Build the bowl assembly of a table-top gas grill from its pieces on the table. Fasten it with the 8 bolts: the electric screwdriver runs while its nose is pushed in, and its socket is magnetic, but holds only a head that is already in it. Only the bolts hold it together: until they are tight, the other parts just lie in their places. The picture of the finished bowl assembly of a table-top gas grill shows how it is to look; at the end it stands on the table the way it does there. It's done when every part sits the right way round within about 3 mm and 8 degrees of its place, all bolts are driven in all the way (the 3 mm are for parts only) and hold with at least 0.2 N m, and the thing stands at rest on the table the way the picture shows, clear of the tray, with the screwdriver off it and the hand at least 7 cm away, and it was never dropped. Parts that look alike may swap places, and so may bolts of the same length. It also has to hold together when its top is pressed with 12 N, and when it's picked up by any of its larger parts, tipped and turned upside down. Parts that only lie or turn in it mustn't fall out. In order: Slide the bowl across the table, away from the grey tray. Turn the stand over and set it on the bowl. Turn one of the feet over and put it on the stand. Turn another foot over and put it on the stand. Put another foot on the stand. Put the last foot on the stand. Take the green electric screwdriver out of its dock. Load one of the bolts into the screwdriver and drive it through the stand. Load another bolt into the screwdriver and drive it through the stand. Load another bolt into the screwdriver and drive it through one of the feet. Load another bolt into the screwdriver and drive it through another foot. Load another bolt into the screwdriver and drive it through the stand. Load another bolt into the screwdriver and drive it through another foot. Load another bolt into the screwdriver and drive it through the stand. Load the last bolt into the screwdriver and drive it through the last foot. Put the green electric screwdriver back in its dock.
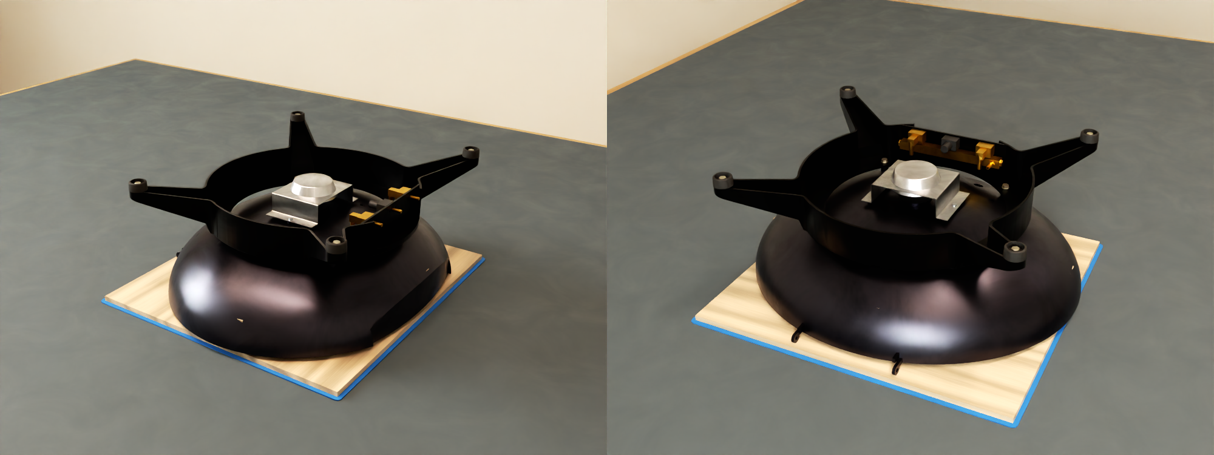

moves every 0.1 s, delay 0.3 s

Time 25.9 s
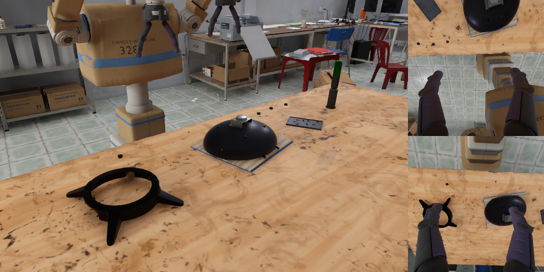C526 R458551515499600501581500559126t500426646i500574647e403482512 L518541566500600500420500440126t500575646i500426647e520475621

R498499500 L498499500
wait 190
R497500496499500499500 L499502497
R495502490e494499495 L501506492499499499500t500498500i500502500e499500493
R492504482498500498500e487496493 L503513482498498498500t500493502i500511503e498500489
R489506474497500497500e482494492 L504519475497497497500t500485505i500523506
R485507467496500497500e478494490 L505525468497497496500t500476505i500537505
R484508462495500496500 L507529464496496496500t500476503i500537502
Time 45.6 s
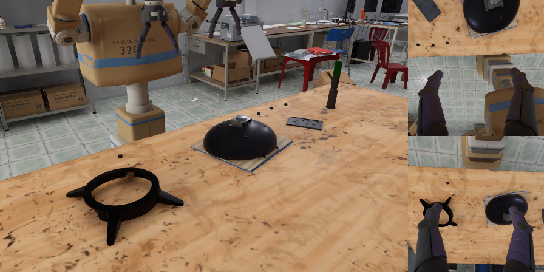C526 R457552513500600500581500559126t500426646i500574647e402482511 L519543564501600500420500440126t500573646i500428647e520476620

R484508461495500496500 L508531462495496496500t500481500i500529498
R483509460495500496500e479504483 L509532461495496496500t500484497i500523494
R482508460495500496500 L509531462495496496500t500508495i500478495
R481507460494500496500 L508530462495496496500i500472497
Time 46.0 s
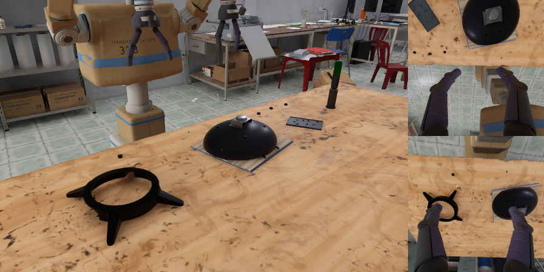C526 R452555498505600494581500559126t500426646i500574647e393480507 L522554551505600496423502436063t500546652i500467652e521478611

R482507460494500496500 L508530462495496496500t500512497
R483507460494500497500 L509531462495496496500
R485507464495500497500 L509531462495496496500
R488506471496500497500 L510531462494496496500
